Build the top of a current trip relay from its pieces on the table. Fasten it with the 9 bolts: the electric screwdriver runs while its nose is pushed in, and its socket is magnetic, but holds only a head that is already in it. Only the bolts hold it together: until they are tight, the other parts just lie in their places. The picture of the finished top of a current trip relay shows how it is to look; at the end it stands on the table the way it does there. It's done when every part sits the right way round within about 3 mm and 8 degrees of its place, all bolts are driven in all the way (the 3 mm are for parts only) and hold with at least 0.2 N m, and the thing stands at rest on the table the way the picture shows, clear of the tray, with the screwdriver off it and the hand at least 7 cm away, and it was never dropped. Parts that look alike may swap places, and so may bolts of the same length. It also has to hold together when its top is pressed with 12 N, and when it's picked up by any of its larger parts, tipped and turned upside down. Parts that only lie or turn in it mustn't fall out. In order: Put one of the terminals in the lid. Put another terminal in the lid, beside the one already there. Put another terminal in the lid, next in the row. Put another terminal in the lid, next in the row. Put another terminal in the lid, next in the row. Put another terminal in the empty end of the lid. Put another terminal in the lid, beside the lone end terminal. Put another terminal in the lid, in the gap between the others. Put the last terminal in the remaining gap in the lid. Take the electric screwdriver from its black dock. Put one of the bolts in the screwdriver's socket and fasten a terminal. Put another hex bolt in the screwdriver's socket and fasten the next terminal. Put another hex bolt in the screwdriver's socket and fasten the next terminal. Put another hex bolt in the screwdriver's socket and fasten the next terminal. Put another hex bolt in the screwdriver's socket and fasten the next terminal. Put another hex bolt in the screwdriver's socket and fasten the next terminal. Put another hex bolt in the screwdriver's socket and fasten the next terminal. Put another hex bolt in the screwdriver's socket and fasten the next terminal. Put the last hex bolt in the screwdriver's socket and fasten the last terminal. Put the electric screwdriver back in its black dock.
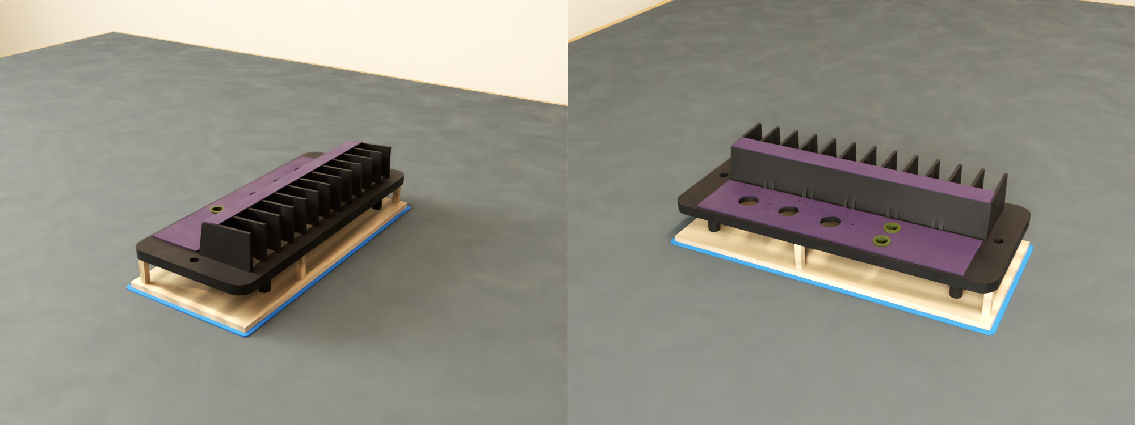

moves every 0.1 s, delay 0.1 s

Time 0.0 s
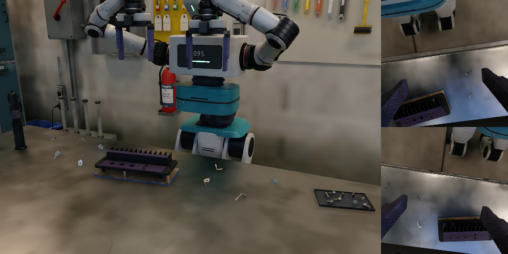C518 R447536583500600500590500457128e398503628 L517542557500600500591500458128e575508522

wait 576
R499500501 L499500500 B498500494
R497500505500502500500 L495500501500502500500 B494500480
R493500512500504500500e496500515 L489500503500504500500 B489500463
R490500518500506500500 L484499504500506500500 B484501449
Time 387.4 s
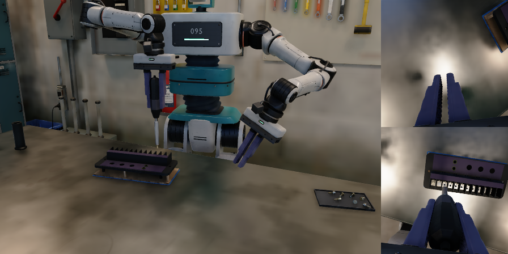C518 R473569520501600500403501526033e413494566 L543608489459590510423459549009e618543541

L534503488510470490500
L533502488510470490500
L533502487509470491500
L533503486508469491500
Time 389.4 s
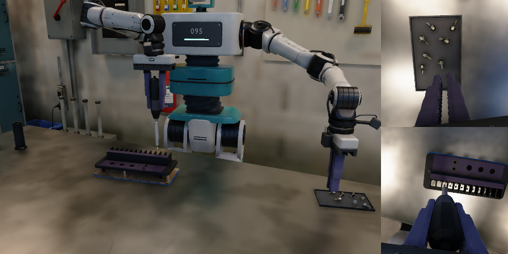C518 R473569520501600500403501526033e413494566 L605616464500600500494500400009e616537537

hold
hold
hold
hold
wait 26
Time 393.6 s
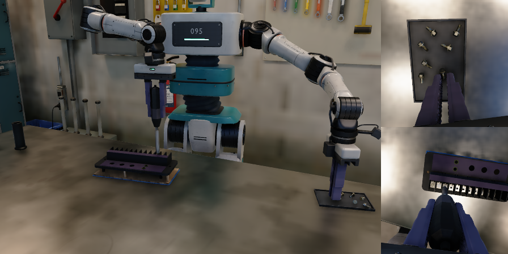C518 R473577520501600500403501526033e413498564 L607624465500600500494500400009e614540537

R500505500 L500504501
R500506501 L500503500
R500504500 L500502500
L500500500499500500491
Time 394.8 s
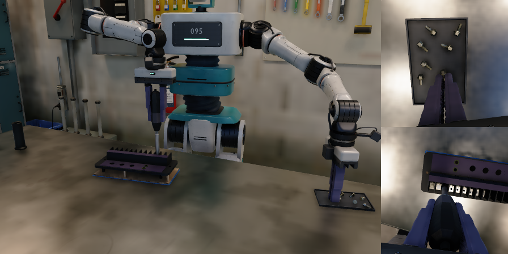C518 R473580520500600500403500526033e414499564 L607625465500600500494500400004e614540537

R500499503
R498499502
R497499499
R497499497
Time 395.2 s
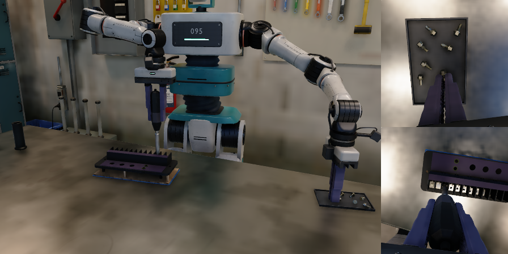C518 R473580520501600500403501526033e413499565 L607625465500600500494500400004e615540537

R500499497
R502500498
R503500499
R502499501
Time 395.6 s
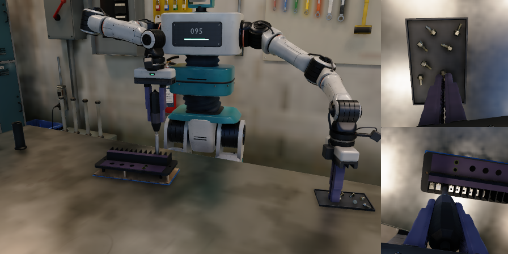C518 R473581520501600500403500526033e414499564 L607625465500600500494500400004e614540537

R501499502
R500500501
hold
hold
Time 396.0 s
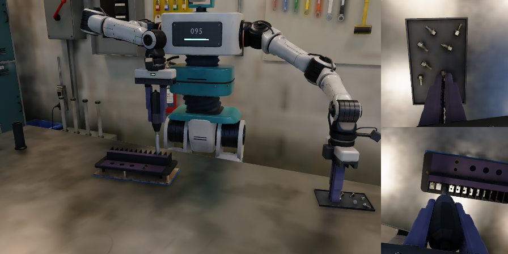C518 R473581520501600500403501526033e413499564 L607625465500600500494500400004e615540537

hold
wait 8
R500499500 L501498500
R500501500 L501495500
R500502500 L498491501500502500500
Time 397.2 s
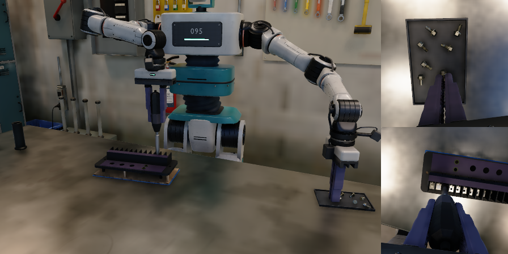C518 R473581520501600500403501526033e413500564 L607624465500600500494500400004e615540538

R499502500 L493487503500505501500
R499503501 L486486506499510503500
R500503501 L477487511497517506500
R500504501 L469490515496524508500
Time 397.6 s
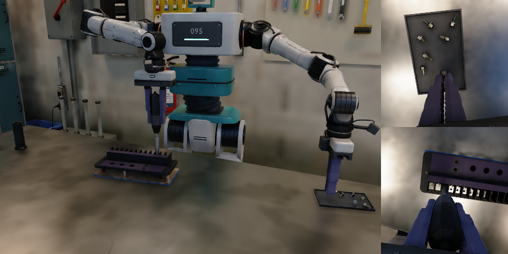C518 R473582520501600500403501526033e413500564 L601618468496600498478497403004e620538541

R500504501 L463492517495528508500
L459493518493530508500e516495513
R500503501 L459494519492530509500
L461494519492530509500
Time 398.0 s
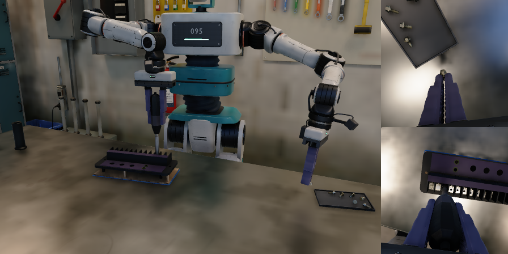C518 R473583520501600499403501526033e413500564 L584615476482598492439482423004e628537548

L460494518491529508500
R500503501 L460494518489529507500
L461494519487529506500
L461493519487528506500
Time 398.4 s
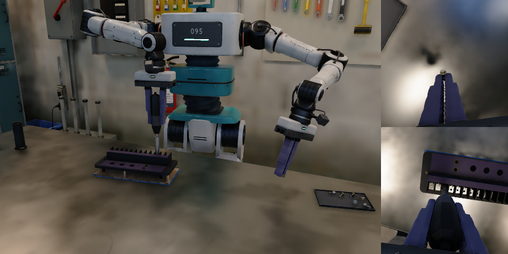C518 R473583520500600499403501526033e413500564 L566612484467594487414465462004e632536552

L460493518486528506500
L461493518485527506500
R500504500 L462493518484527505500
L461493517483526505500
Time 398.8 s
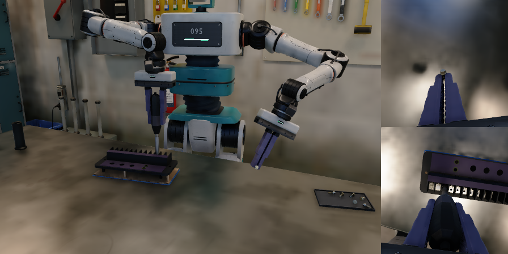C518 R473583520500600499403501526033e413500564 L548609492454587483411455510004e633537554

L460494518482526504500
L460494519481525504500
L461492519480524504500
L461492518479523504500
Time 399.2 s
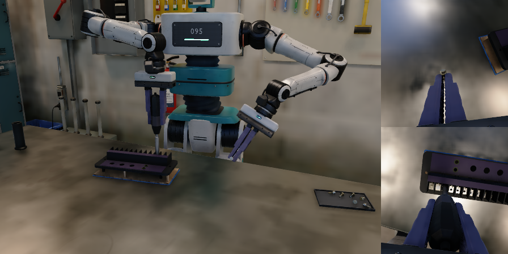C518 R473583520500600500403501526033e413501564 L531606501442578479427460555004e632540555

R500504501 L460491517478523503500
L461491518477522502500e492510497
L461491518476521503500
L462491518477519503500
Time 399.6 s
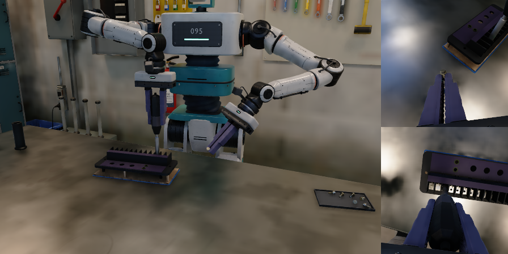C518 R473583520500600499403501526033e413500564 L513602509430567475453484587004e628545554

L466493517479517502500
R499504501 L473494513482513501500
L482496508488509501500
L491498505494505500500
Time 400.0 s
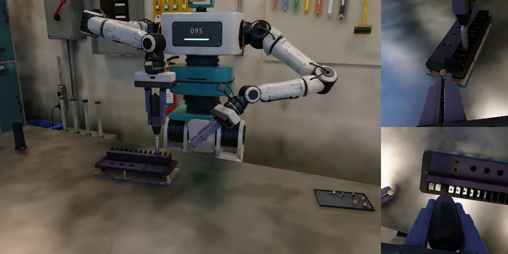C518 R473583520501600499403501526033e413501564 L501599515424559473473508596004e624551554

L497499502498502500500
R500504501
hold
hold
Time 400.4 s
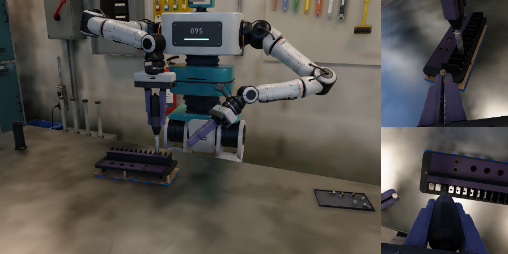C518 R473584520501600499403501526033e413501564 L500599515423558473475510596004e623552554

hold
hold
hold
hold
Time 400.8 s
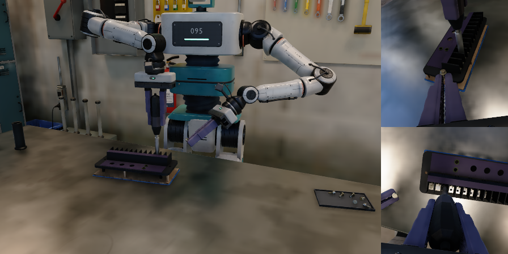C518 R473584520501600499403501526033e413501564 L500599515423558473474510596004e623552554

hold
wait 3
R500504501
hold
hold
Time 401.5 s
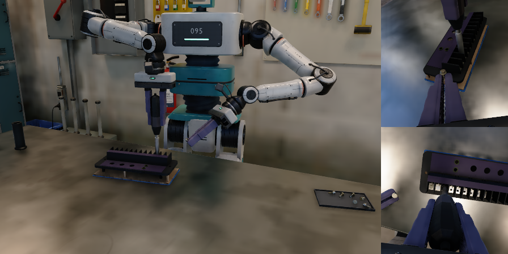C518 R473584520501600499403501526033e413501564 L500599515423558473474510596004e623552554

hold
hold
hold
hold
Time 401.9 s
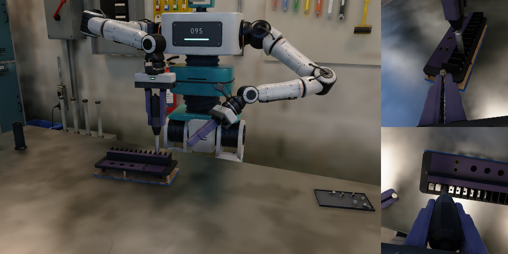C518 R473584520500600499403500525033e413501564 L500599515423558473474510596004e623552554

hold
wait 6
R500502500
R500500500
R500496500
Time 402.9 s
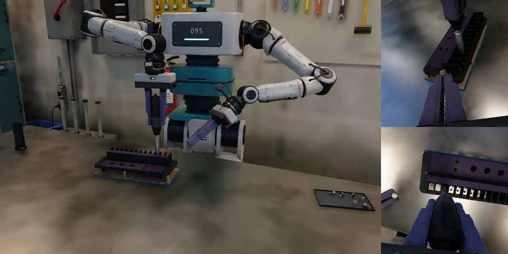C518 R473584520500600500403501526033e413501564 L500599515423558473474510596004e623552554

R500490500
R500480500 L500500500
R500474500
R501472499500502499500
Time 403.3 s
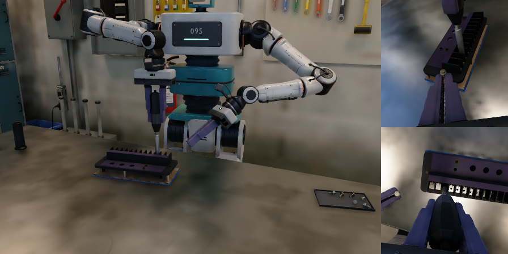C518 R473578520501600500403501526033e413497565 L500599515423558474474510596004e623552554

R503472498500505497500e499486504
R506472497501510493500
R508473497502515489500
R511475497503520486500
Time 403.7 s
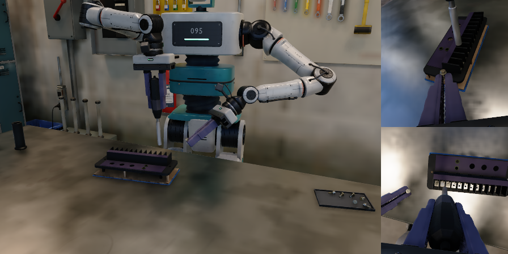C518 R475566519509600500407508537033e411493567 L500599515423558474474510596004e623552554

R512477496504523485500
R513480496505522485500
R513483496506519486500
R511491497505515489500
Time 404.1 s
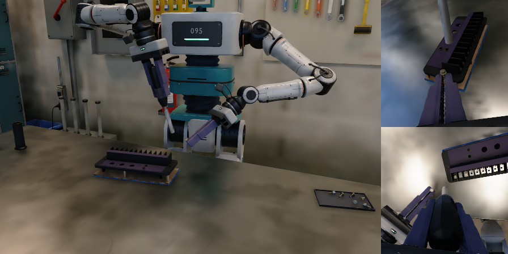C518 R480556517531595500428523566033e406495571 L500599515423558474474510596004e623552554

R510499497503510493500
R507504499
R504505500500501499500
R502503501
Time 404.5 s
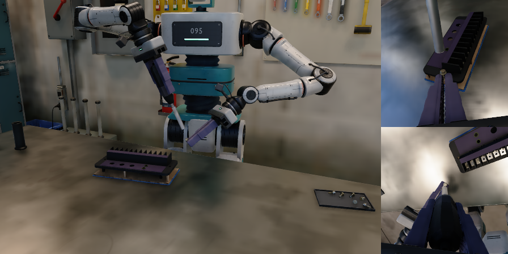C518 R484556516540592500439526575033e405497571 L500599515423558474474510596004e623552554

hold
hold
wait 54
R500499500
R500501500
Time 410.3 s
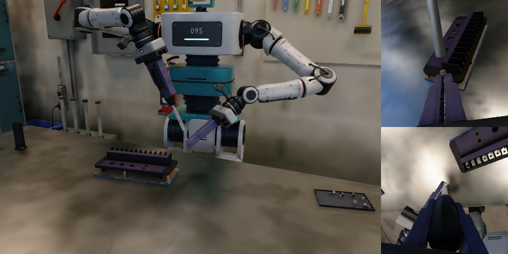C518 R484557516540592500440527575033e405497571 L500599515423558474474510596004e623552554

R499504499500500499500
R499508498
R498510497501500499500
R500510498
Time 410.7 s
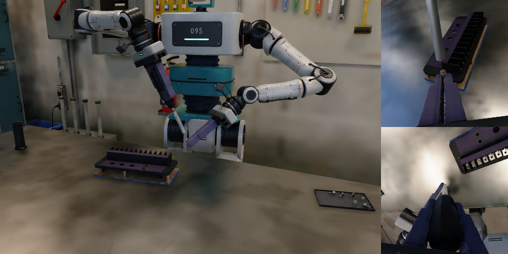C518 R484561515541591500440527575033e405500570 L500599515423558473474510596004e623552554

R502508500500500499500
R503505501
R502503500 L500499500
R501502500
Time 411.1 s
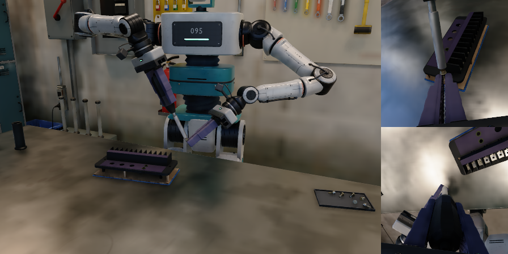C518 R485564515542591500440527575033e405501570 L500599515423558474474510596004e623552554

R501502501
R501500501
R501499500
hold
